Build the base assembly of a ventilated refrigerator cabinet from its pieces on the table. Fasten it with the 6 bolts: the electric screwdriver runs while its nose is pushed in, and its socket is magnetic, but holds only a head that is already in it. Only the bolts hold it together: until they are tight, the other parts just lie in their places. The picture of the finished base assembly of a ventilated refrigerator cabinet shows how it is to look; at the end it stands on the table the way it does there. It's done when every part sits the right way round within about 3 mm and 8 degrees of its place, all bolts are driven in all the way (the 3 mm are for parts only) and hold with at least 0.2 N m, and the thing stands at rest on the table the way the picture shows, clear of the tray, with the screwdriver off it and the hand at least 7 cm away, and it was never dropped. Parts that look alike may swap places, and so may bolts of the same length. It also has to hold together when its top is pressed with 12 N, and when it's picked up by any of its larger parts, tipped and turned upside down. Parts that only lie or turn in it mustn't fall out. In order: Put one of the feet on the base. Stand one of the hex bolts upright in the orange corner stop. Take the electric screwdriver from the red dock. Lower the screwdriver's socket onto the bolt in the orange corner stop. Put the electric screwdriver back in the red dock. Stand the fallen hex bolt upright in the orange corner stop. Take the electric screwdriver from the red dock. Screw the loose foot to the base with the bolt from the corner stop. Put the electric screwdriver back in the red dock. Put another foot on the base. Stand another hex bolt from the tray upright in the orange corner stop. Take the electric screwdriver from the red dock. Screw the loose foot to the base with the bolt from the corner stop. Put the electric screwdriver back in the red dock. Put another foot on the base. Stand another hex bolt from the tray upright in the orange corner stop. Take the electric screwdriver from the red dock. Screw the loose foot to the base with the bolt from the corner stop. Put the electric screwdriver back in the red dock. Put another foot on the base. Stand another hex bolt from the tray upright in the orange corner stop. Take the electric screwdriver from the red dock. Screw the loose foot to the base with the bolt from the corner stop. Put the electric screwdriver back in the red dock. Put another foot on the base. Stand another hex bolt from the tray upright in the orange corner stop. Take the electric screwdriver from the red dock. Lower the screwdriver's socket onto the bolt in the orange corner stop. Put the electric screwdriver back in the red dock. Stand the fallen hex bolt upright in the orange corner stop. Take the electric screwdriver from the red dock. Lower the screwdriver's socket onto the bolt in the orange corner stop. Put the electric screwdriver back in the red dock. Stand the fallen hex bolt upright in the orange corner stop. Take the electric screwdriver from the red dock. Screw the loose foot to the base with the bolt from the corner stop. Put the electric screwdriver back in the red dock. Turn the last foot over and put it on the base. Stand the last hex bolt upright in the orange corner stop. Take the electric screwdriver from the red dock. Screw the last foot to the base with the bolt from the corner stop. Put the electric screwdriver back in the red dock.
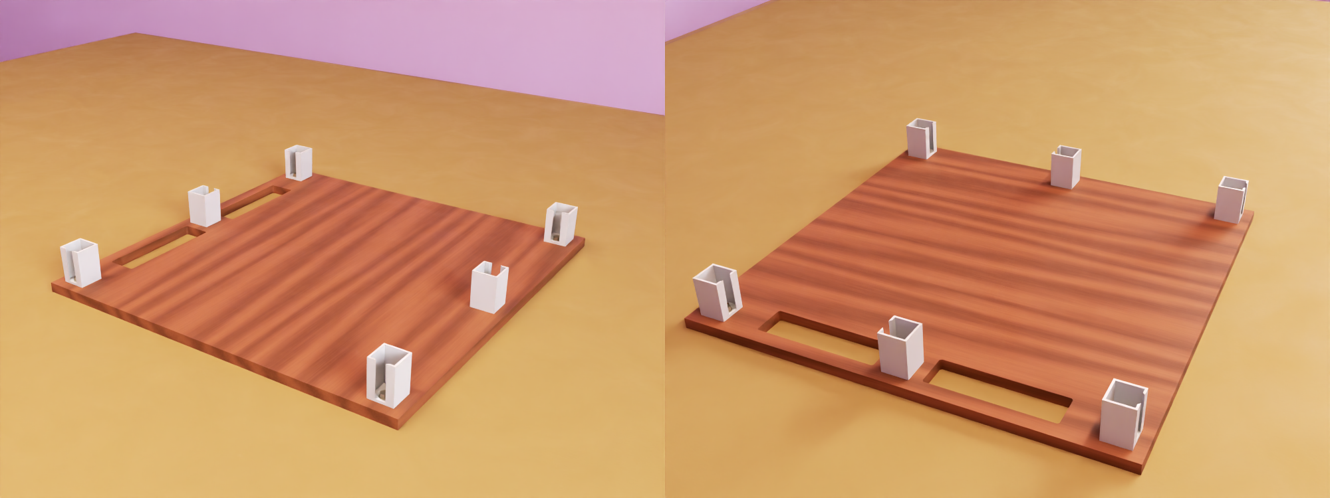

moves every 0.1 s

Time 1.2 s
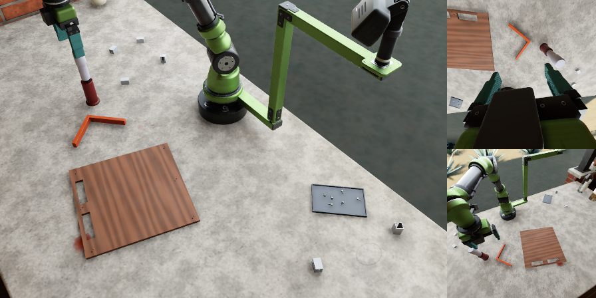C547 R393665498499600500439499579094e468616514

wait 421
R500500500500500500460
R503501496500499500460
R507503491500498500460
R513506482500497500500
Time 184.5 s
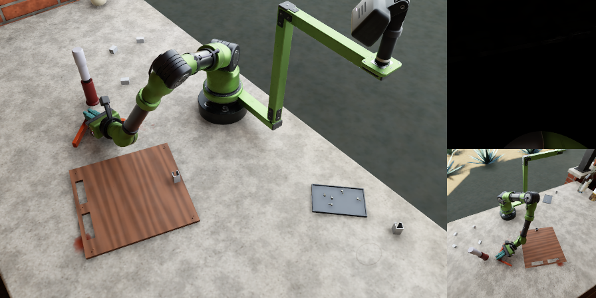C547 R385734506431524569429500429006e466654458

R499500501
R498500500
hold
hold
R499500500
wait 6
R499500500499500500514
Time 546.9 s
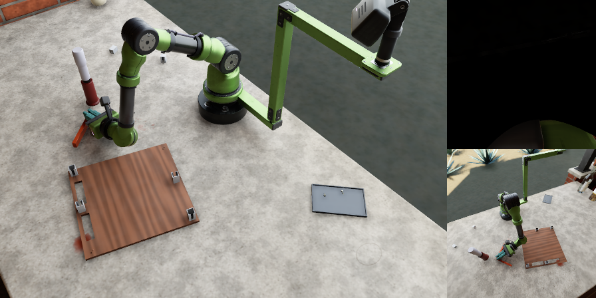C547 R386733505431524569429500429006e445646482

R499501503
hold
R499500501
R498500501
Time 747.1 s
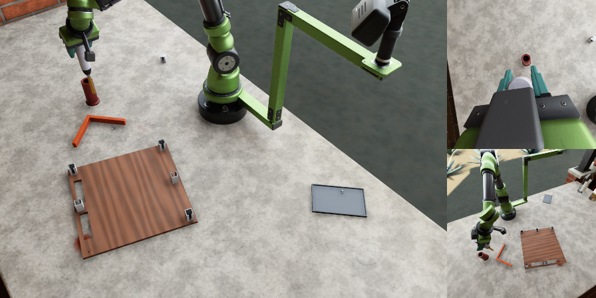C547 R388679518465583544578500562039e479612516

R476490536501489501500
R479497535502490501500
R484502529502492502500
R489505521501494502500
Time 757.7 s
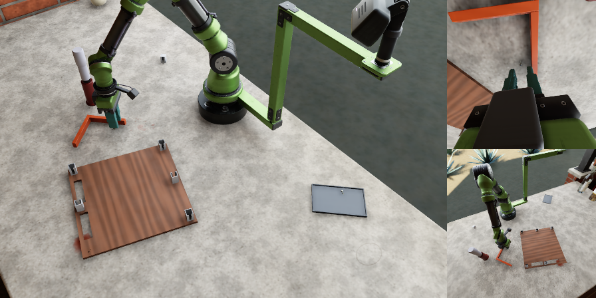C547 R410735496500600500507500600024e458621517

hold
hold
R500500500
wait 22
R500500500500500500487
hold
hold
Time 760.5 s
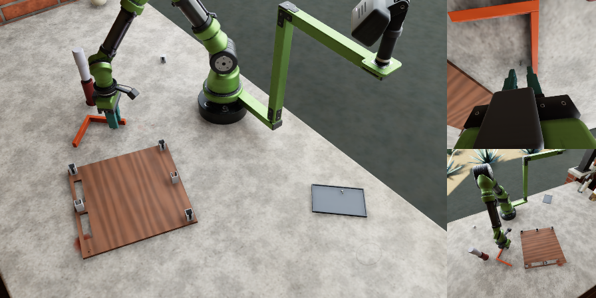C547 R410735495500600500507500600021e458621517

hold
hold
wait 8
R500502500
R500504500e497502503
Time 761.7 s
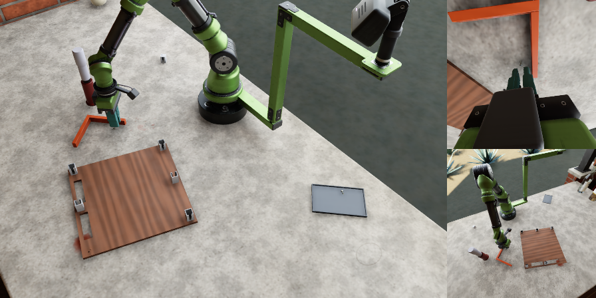C547 R410735495500600500507500600011e458621517

R501505500
R501507500
R501508500
R501508500
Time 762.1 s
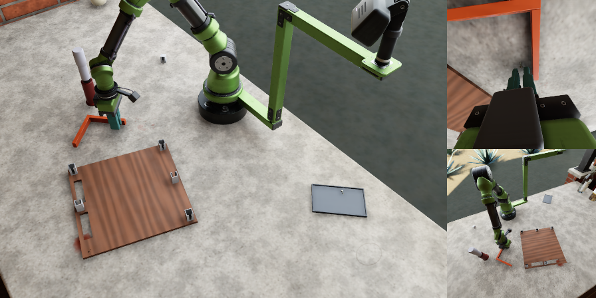C547 R410738495500600500507500600011e456622517

R501507500
R500506500
R500505500
R500504500
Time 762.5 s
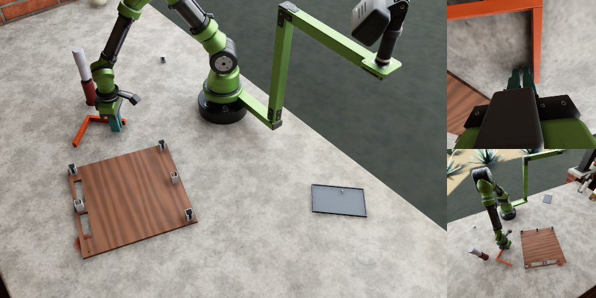C547 R410741495500600500507500600011e454623517

R500503500
hold
hold
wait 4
R500500500500500500497
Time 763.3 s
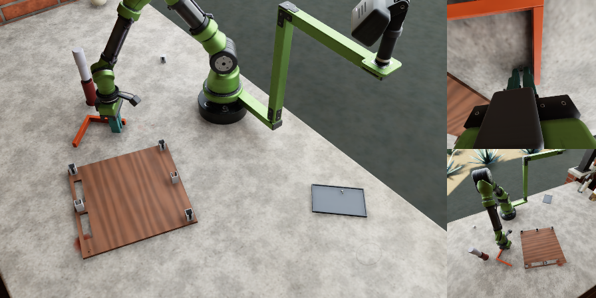C547 R410742495500600500507500600011e454623517

hold
hold
R500500500500500500497
hold
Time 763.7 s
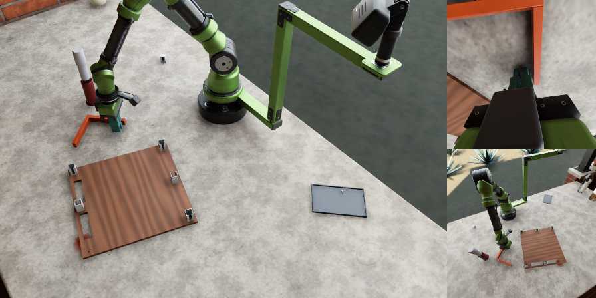C547 R410742495500600500507500600006e454623517

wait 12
R500498500
R501495500
R500491500501498501500
R499488501502496501500
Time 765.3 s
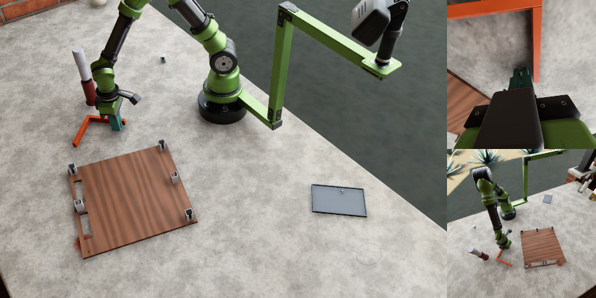C547 R410740495499600500506500600006e455622517

R497488502505492501500
R496488502509487502500
R495490503512482502500
R493491504513479501500
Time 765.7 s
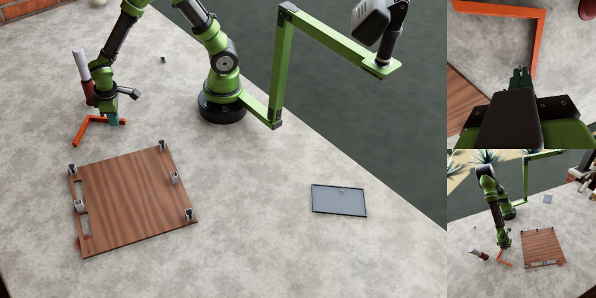C547 R409735496495599512487488598006e458621514

R492492504514478500500
R493493504515479500500
R493493504516479500500
R493493503516478498500
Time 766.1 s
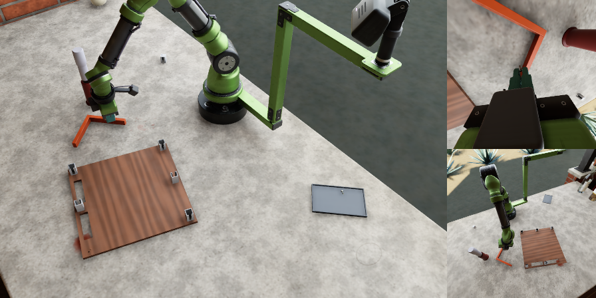C547 R405731498488594531457467584006e459621508

R493493503516479497500
R493492503516479497500
R493493503516479496500
R492494503516480495500
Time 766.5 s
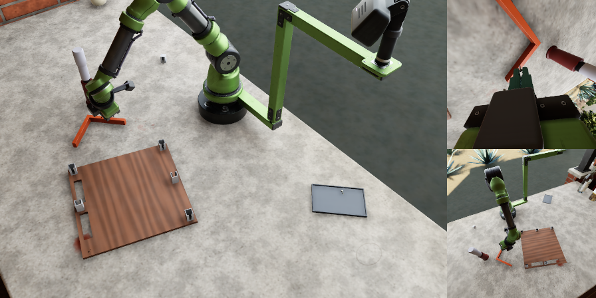C547 R402728499480585548432453556006e458623503

R491494502516480495500
R491494502516480495500
R491494503517481495500
R491494503517481495500e496506490
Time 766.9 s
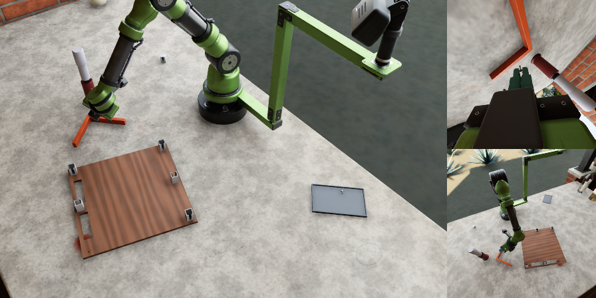C547 R398725500470574560416449520006e457625498

R491495502517481494500
R491497503518481494500
R490498503518482494500
R490498503518482494500
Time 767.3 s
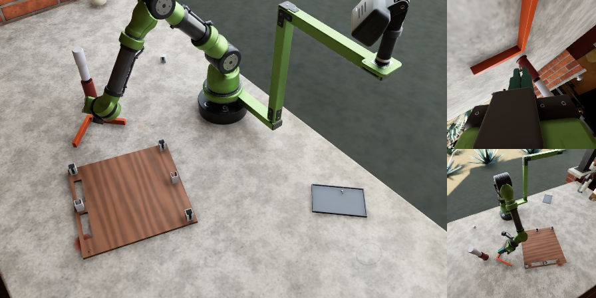C547 R394724501457560568412457482006e456628493

R491499503519482494500
R491501503520483495500
R490501504520484495500
R490502505521485495500
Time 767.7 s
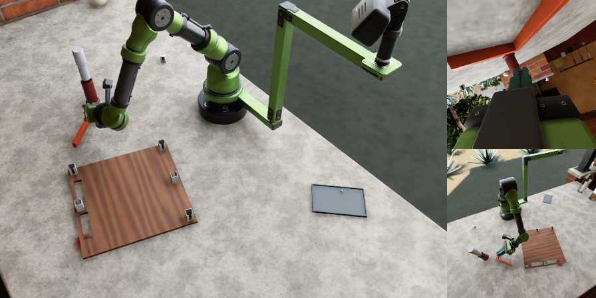C547 R390724503443543570418474449006e455632486

R490504504520487496500
R492507503519488496500
R494510503515491497500
R496512503510494498500
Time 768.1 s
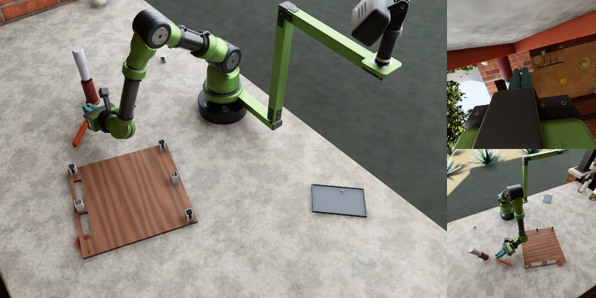C547 R386727505433527569427496431006e453640478

R497511501506497499500
R499509500
R500505500
R500502500
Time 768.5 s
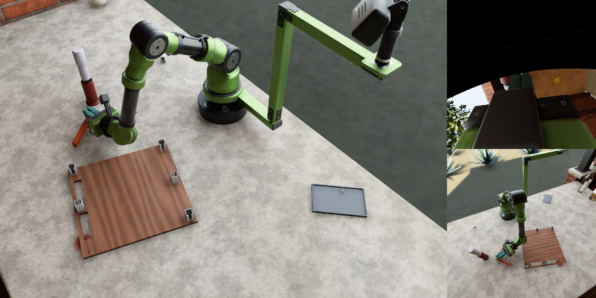C547 R386731505431524569429500429006e451644476

hold
hold
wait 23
R500501500
R500502500
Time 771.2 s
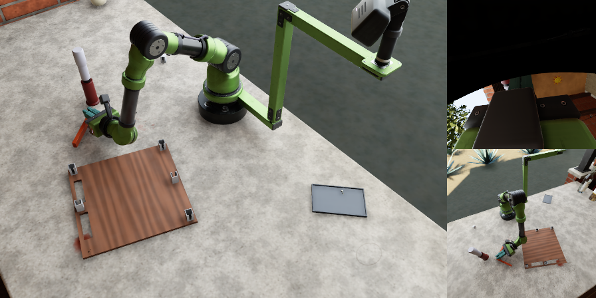C547 R386731505431524569429500429006e451645476

R500504500
R499506501
R499505502
R499503503
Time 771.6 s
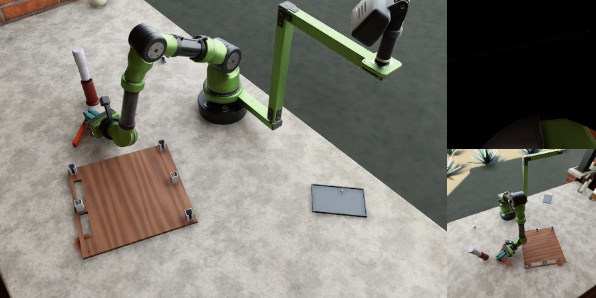C547 R385733505431524569429500429006e450646475

hold
R499501502
hold
R498500501
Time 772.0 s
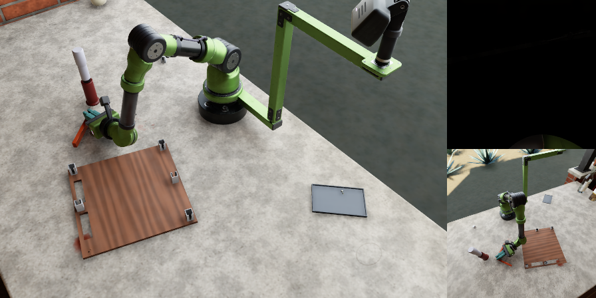C547 R385733506431524569429500429006e450646475

hold
hold
hold
hold
R499500501
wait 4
R499500501500500500514
hold
hold
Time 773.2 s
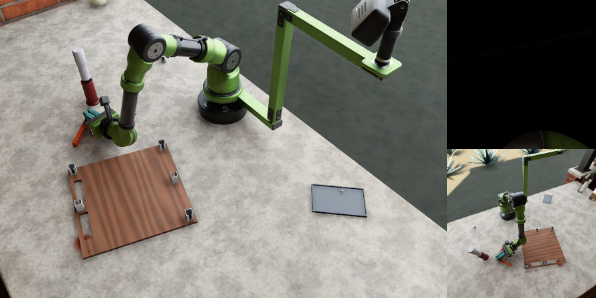C547 R385734506432524569429500429006e450646475

hold
hold
hold
hold
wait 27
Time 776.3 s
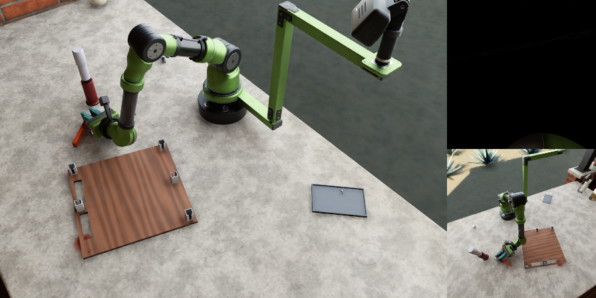C547 R385733506432524569429500429020e450646475

hold
hold
hold
hold
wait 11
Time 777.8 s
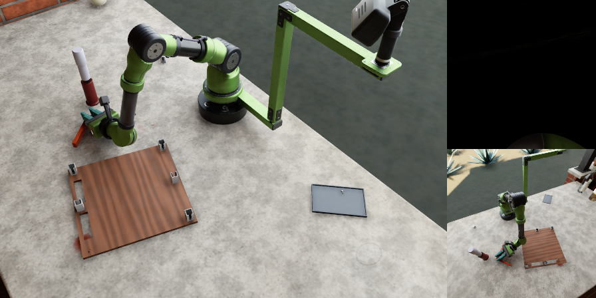C547 R385733506432524569429500429020e450646475

hold
hold
hold
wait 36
R501499500
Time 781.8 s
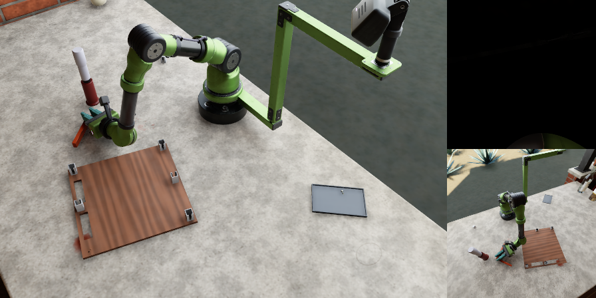C547 R385733506432524569429500429020e450646475

R501497499
R502493497499500501500
R504488496499500501540
R506484497496502502540e506484510
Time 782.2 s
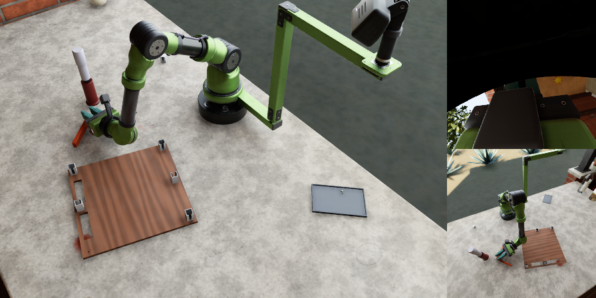C547 R386730505431524568429499429020e452644476

R506482499492504504540
R507483502487506507540
R507484504483508510529
R507486505481509511500
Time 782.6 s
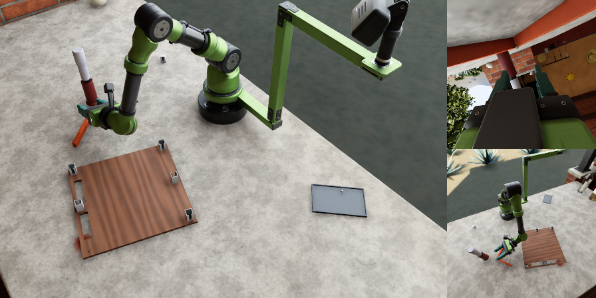C547 R389723505434530569425479438061e455635483

R506488506480510512500
R507489506480511512500
R507489506480512512500
R507489506480513513500
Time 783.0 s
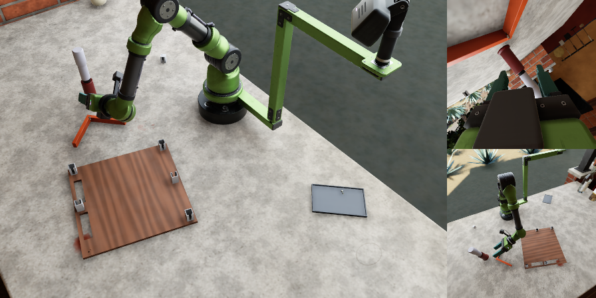C547 R392718508439540569423449462062e459627491

R507490506481513513500
R507490506481513512500
R507490505481512512500
R507490506481513513500
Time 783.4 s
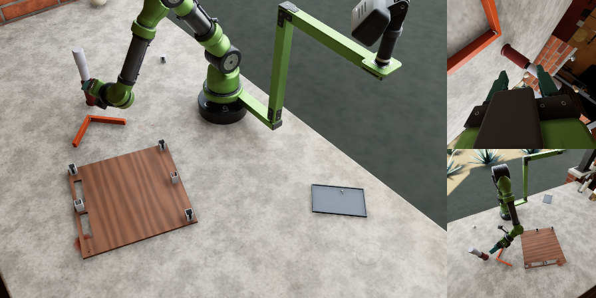C547 R395713511444549567430429494062e464621498

R507490505481514513500
R507491506482514512500
R506491506482514512500
R504491506481514512500
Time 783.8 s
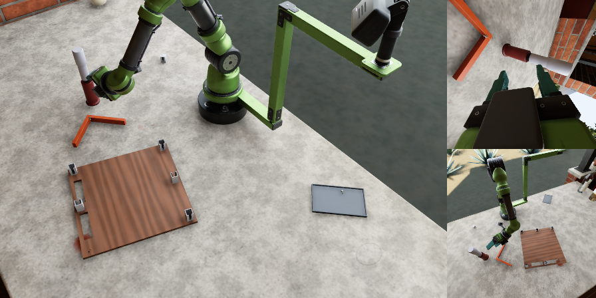C547 R398709513448558563448420530062e470617505

R504491505481514512500
R503492506482515511500
R502492506482515511500
R500492506482515512500
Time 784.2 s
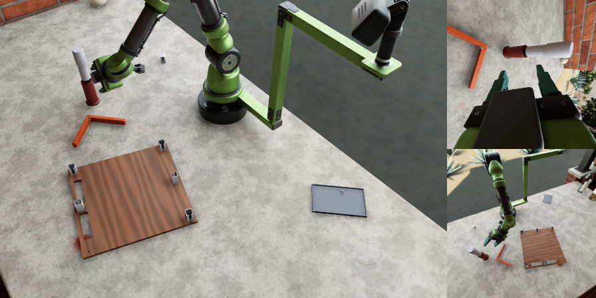C547 R399705516450566556471426561062e477613511

R500493506482515511500
R498494506482516511500
R497493506482516511500
R496493507482516510500
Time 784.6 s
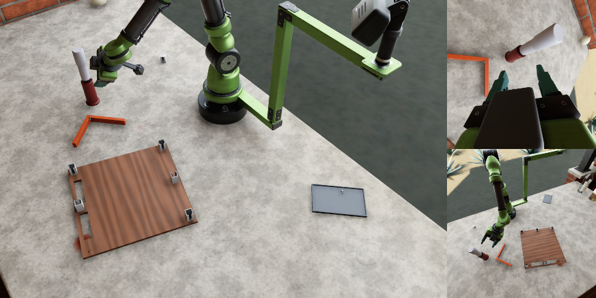C547 R398702518451572549500444583062e482612515

R495494507482516510500
R494495507482516509500
R494495506482516509500
R493495507482517509500
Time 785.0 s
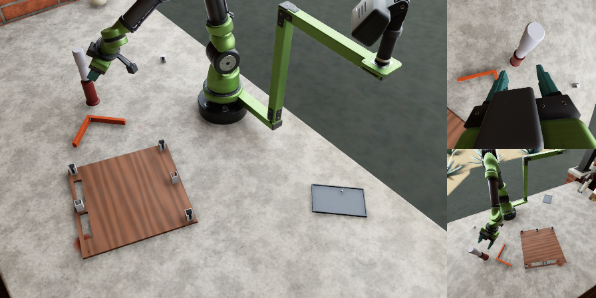C547 R396700521451578540528470591062e485611517

R492496507482517508500
R490497508485514507500
R488500509488512505500
R486503509492508503500
